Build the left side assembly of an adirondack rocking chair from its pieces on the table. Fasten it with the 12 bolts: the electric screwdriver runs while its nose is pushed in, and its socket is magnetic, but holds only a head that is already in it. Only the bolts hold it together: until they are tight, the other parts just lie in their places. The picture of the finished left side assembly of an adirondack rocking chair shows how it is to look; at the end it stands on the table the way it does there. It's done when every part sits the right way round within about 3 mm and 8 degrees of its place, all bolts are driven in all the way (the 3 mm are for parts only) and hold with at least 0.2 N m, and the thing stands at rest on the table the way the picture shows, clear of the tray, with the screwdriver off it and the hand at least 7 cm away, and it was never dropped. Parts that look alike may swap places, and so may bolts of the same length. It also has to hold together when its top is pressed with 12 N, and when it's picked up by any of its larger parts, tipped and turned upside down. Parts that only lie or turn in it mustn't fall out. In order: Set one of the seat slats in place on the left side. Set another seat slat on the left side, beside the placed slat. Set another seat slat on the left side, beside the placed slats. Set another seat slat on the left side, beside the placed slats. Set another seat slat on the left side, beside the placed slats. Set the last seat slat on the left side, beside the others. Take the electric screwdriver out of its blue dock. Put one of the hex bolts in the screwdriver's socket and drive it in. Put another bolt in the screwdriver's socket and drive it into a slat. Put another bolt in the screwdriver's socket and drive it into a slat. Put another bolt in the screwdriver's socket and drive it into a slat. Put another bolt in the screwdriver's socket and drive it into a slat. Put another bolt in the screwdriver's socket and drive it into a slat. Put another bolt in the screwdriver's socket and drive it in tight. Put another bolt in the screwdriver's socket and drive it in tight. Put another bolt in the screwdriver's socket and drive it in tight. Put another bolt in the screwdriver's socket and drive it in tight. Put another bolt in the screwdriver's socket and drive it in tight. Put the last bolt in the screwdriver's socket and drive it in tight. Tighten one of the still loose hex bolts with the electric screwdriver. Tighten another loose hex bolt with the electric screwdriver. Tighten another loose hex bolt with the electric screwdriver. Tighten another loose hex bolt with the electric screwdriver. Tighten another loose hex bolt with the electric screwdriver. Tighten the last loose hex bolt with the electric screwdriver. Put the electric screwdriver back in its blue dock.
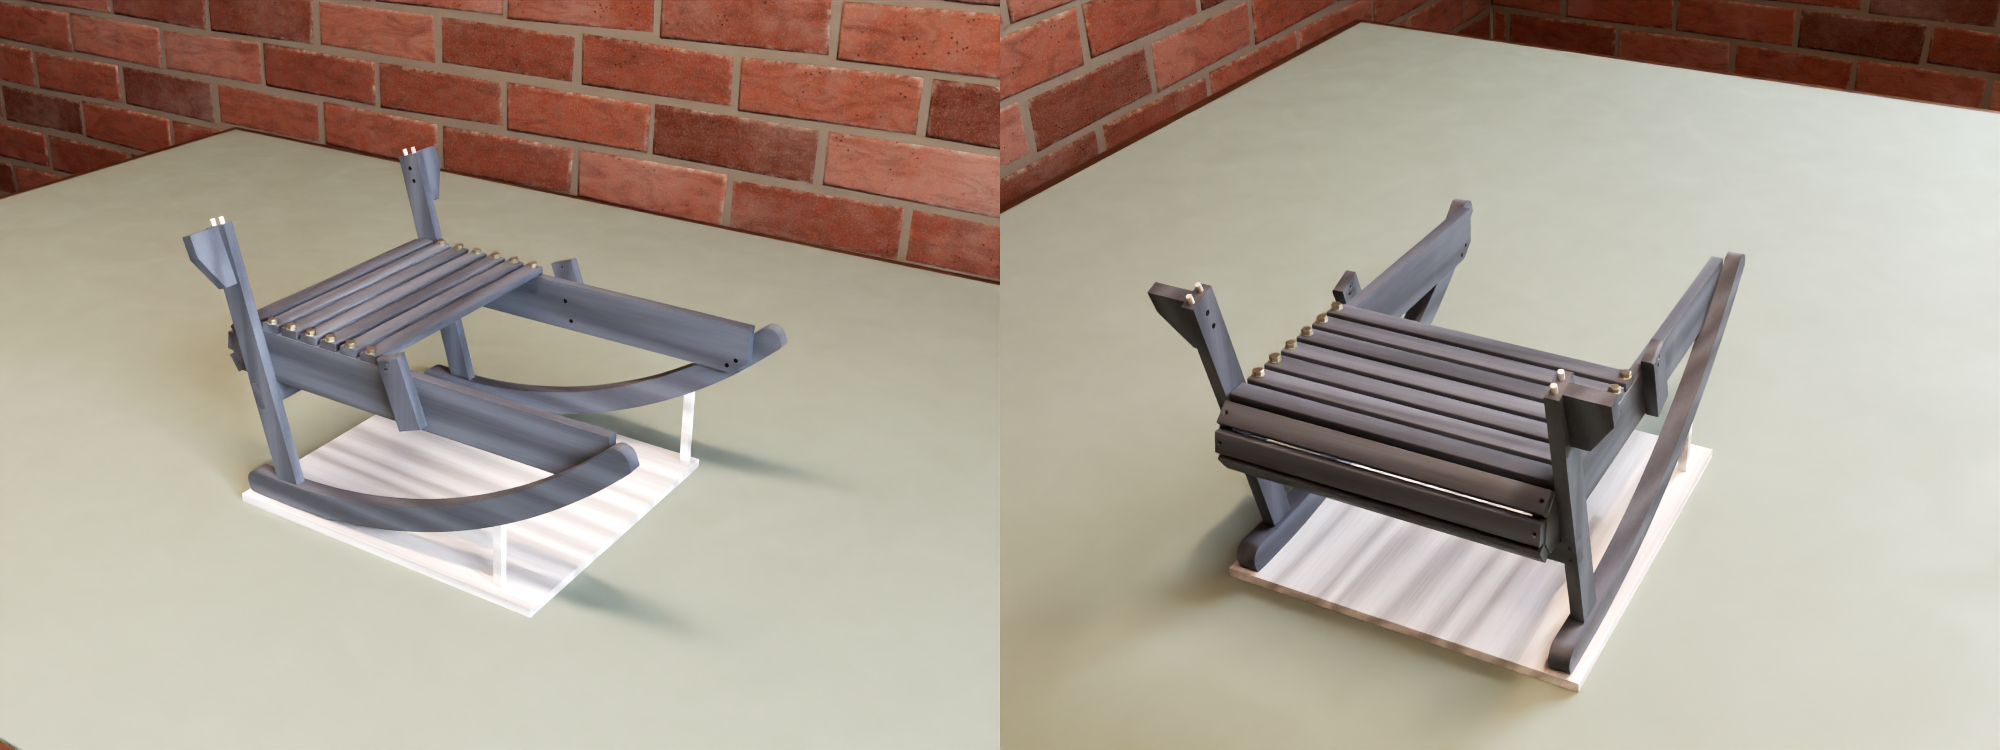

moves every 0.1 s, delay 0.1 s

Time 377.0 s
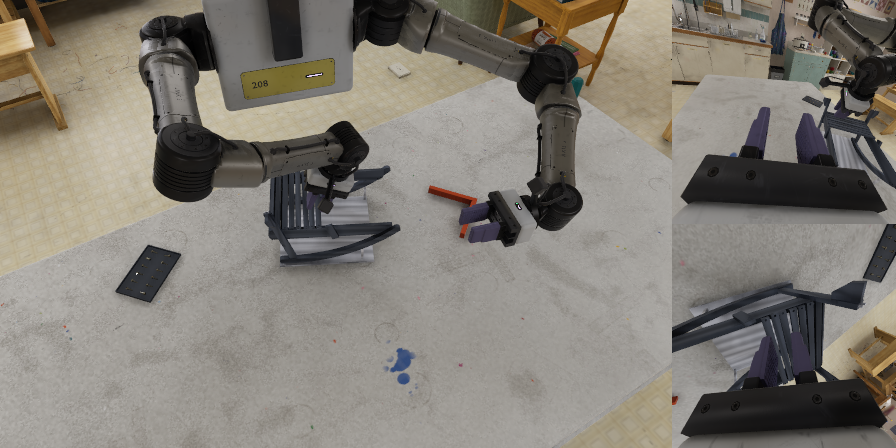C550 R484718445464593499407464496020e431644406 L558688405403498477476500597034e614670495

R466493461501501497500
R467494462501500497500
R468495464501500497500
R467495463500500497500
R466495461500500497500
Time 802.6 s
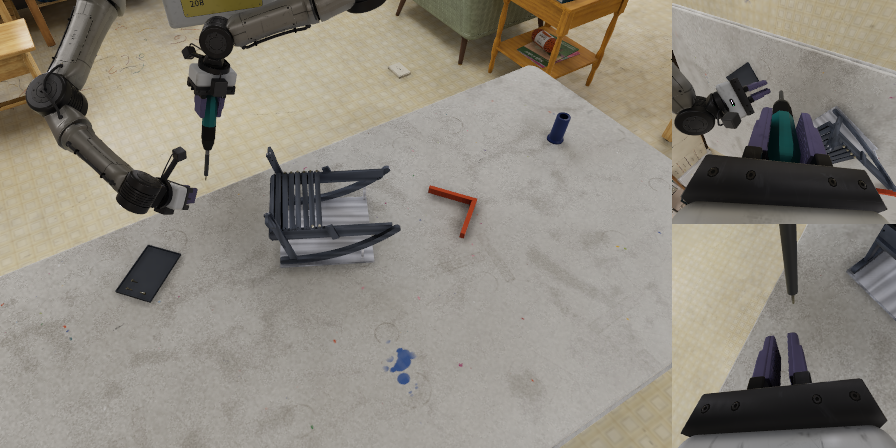C550 R405737472531573561592494460010e338685502 L425693498472594480579534552030e515630527

R481508471483475495500 L528489472506485500500
R481510471482473495500 L532488468507483500500e510495506
R482511471482473495500e505491494 L534489466508482500500
R483511472482475495500 L534489465508481500500
R483510472482475494500 L533489464507481500500
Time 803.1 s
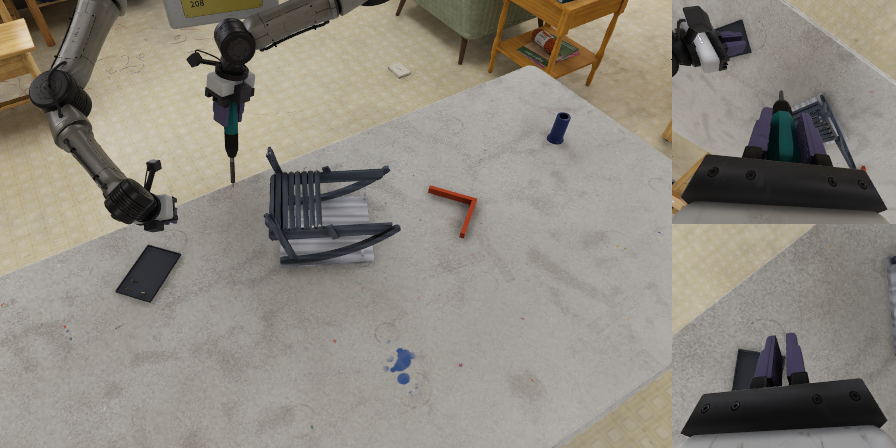C550 R395742457513588546597480511010e342681499 L441688482478597487558524578030e521630530

R483509472483475494500 L534490464507482499500
R483510472482474495500 L536492464508482499500
R482510471481473495500 L537492464508482500500
R482510470481473494500 L536492466507483500500e491500495
R483510470481473494500 L534492468506484499500
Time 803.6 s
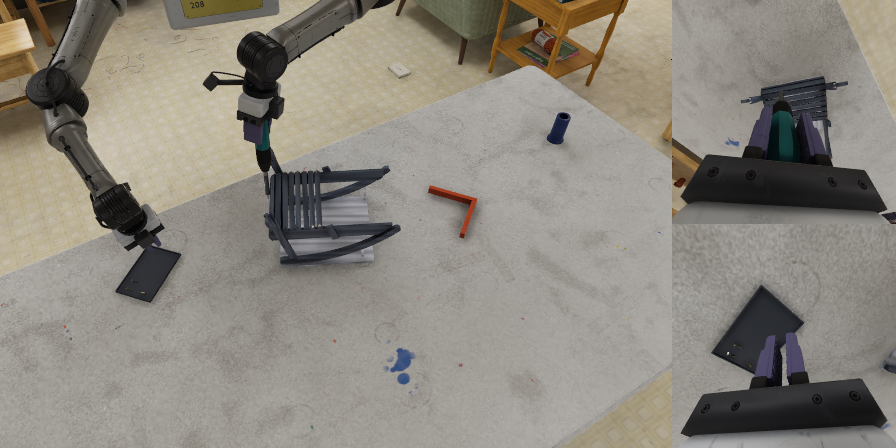C550 R386747441506598518576483562010e340680499 L460683462481598495528510595030e518631529

R485512474483476495500 L532495471505486499500
R488514479486480496500e497503503 L529501473505487500500
R491515484490485497500 L523506478504489500500
R494515488493490498500 L517509484503492499500
R497514494495494498500 L510511491
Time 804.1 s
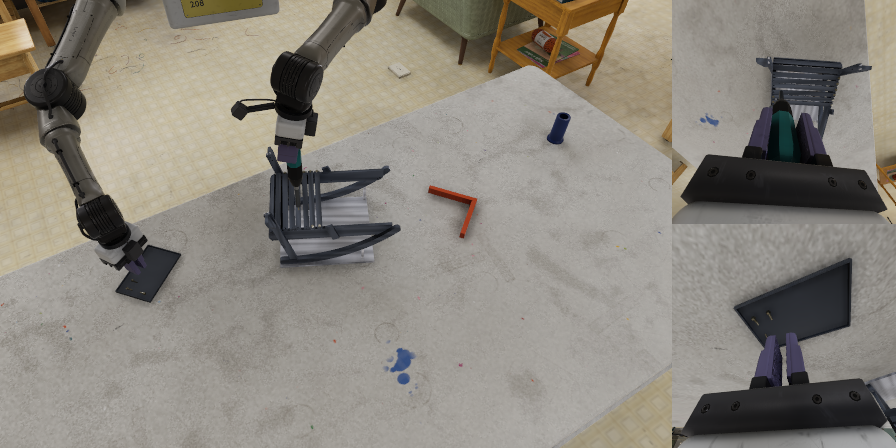C550 R379754429511599496546498589010e340682500 L476683448481598501504500600030e511635525

R498510498 L504509496500499500500
R499506499 L501505498500499500500
L500501499
hold
L500499500
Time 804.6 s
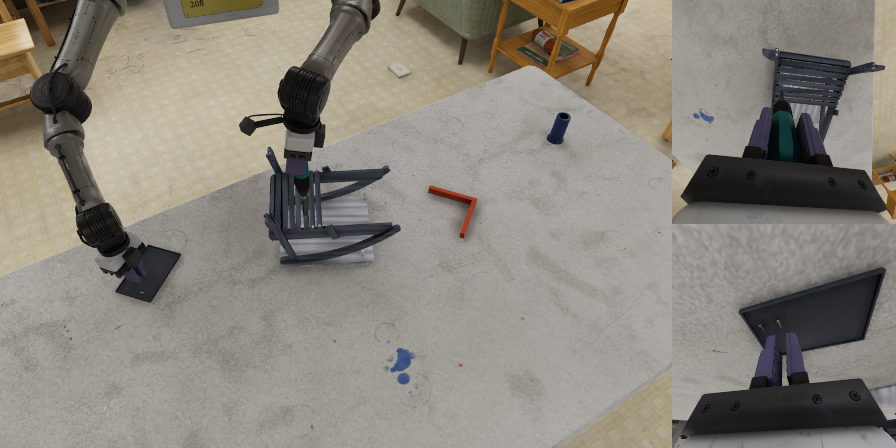C550 R378758428513599494543500590010e341684501 L478687446482598501501499600030e509637524

hold
hold
R500500500
hold
hold
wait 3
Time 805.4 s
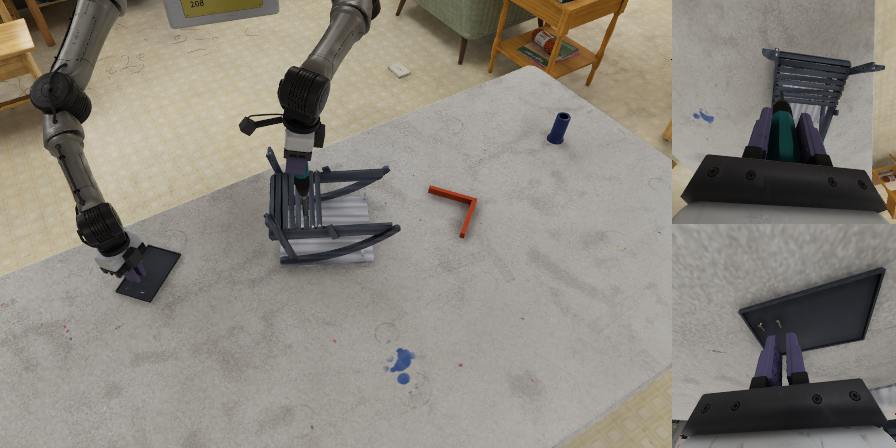C550 R378758428513599494543500590010e340684501 L478687446482598501501499600030e509637524

hold
hold
hold
hold
hold
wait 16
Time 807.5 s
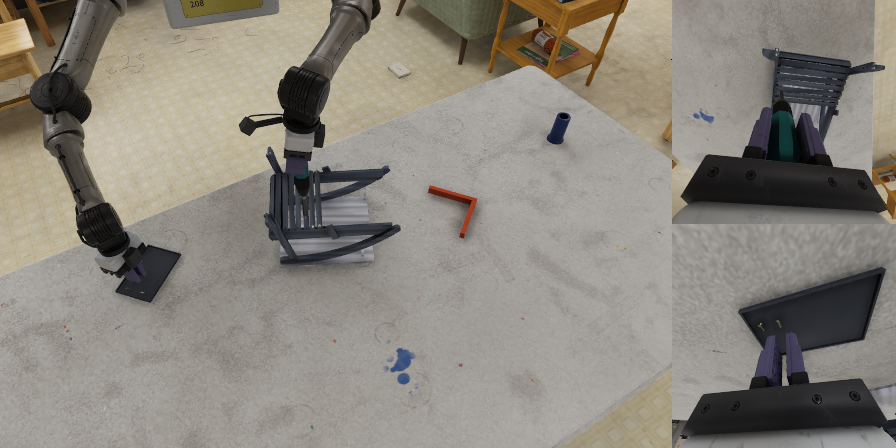C550 R378758428513599494543500590010e340684501 L478687446482598501501499600030e509637524

hold
L500500499
R500503499500499500500 L501502498
R500506499500498500500 L501504497
R501509499500498500500 L501506495
R501510499500498500500 L500506494
R500509498 L500506495
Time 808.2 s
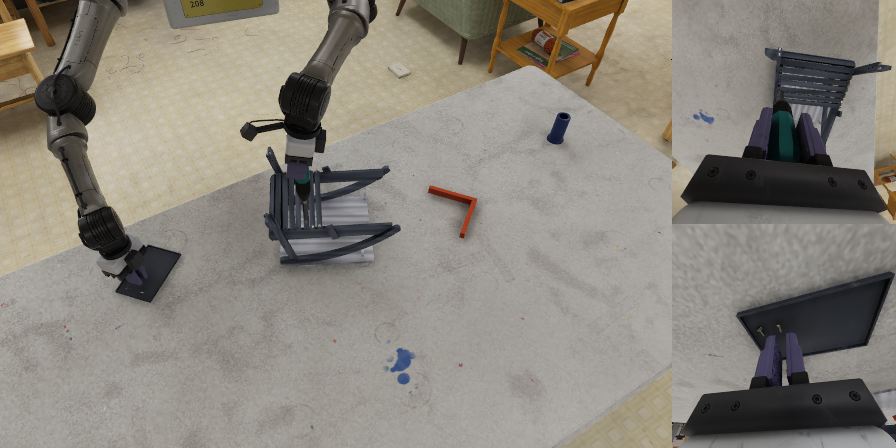C550 R378761428513599494541500591010e343685501 L478690445482598501501499600030e508639523

R500507498500499500500 L500504497
R501506499 L500503499
R500504500 L500502500
R500503500
hold
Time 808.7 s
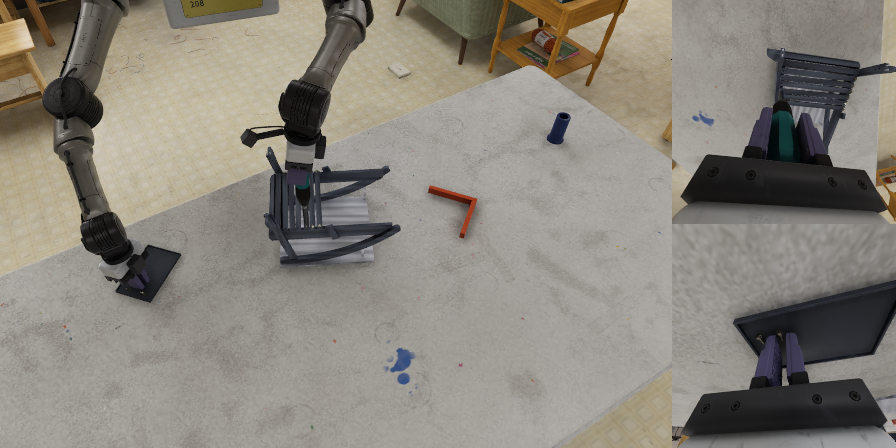C550 R378765427513599494540500592010e346687501 L478692444482598501501499600030e506641523

R500501500
hold
hold
hold
hold
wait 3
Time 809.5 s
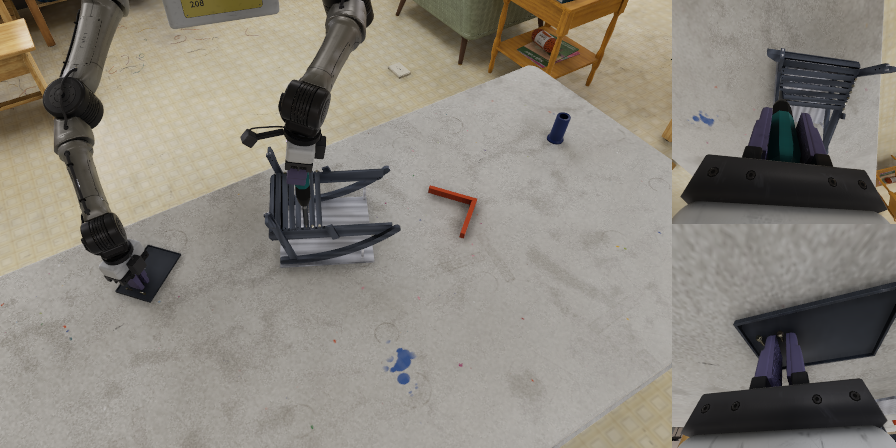C550 R378765427513599494540500592010e346687501 L478692444482598501501499600030e506641523

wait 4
R500500500500500500497
hold
R500501500 L500500500
hold
R500501500499500500497
hold
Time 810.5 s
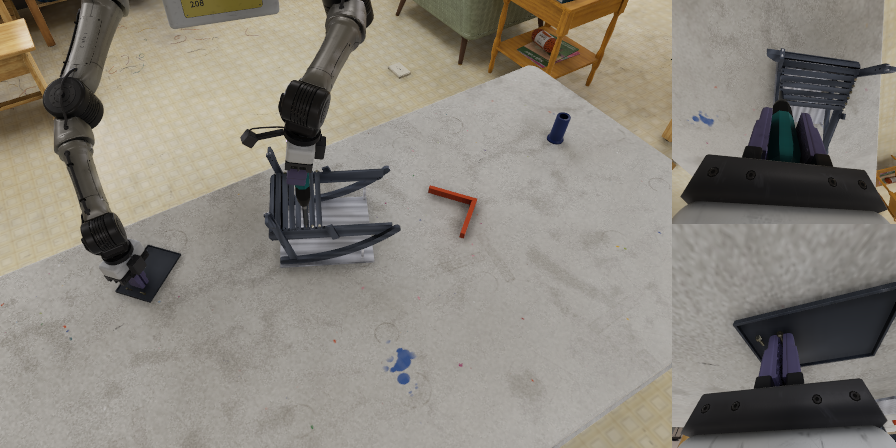C550 R378765427513599494540500592003e346687501 L478692444482598501501499600030e506641523

R500501500500500500500
L499499500
hold
R500501500500500500507 L499500500
L501501500
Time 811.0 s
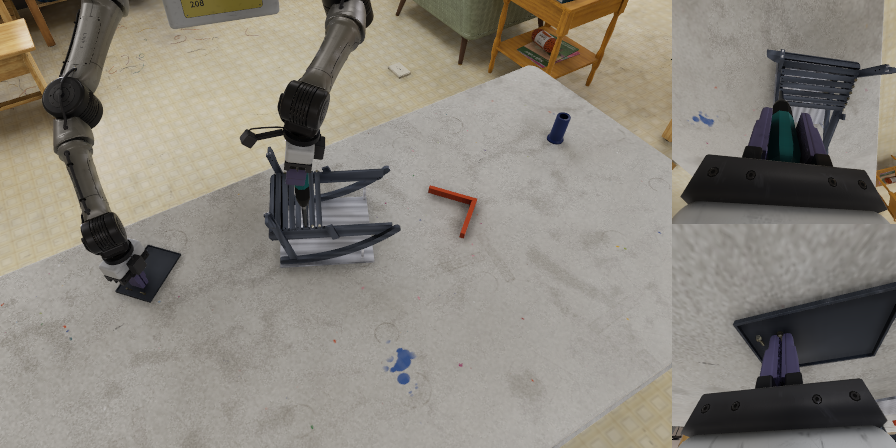C550 R378765427513599494540500592002e346687501 L477693444482598501501499600030e506641523

L501502500
L501502499
L500501500
hold
hold
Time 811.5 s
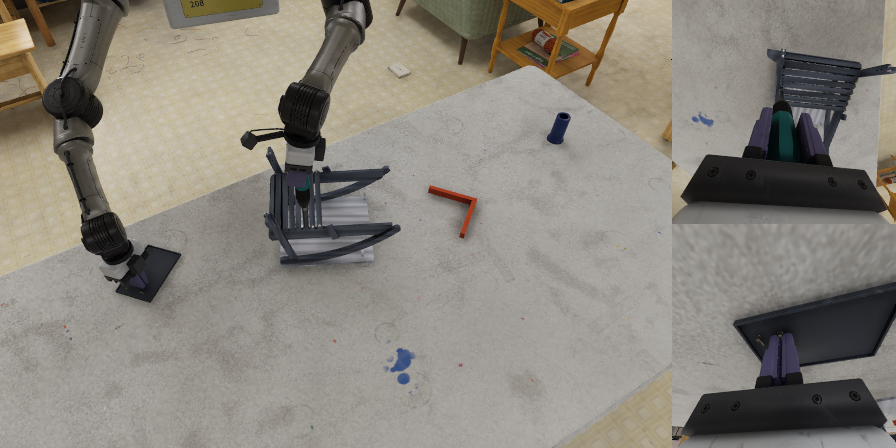C550 R378765427513599494540500592002e346687501 L477693443482598501501499600030e506642523

L500501500
hold
hold
hold
hold
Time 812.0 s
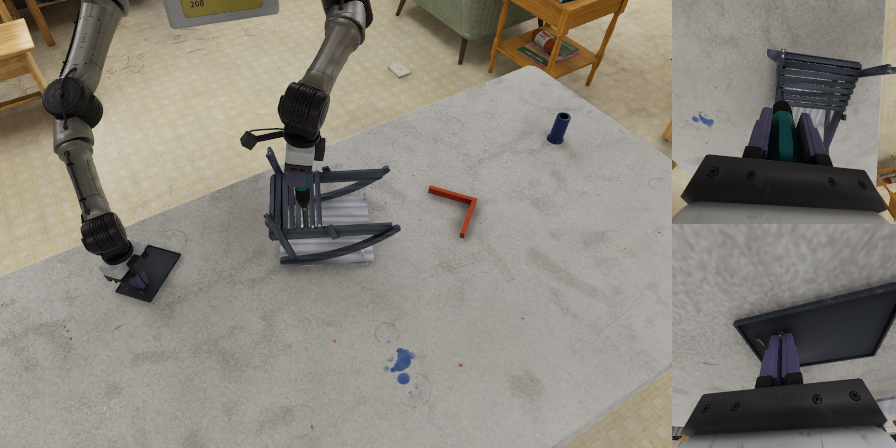C550 R378765427513599494540500592002e346687501 L477693443482598501501499600030e505642522

hold
hold
hold
hold
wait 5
L500499500
